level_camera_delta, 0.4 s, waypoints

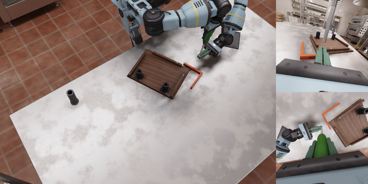R 373 938 858, -3 100 4, -81 0 -58, 33. L 379 1119 862, -81 7 -58, -58 0 81, 2. Base. Camera 1961, 1 88 48, 100 -1 0

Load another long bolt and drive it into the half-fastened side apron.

R498504500500500500467 L500500500500500500498 B500500500
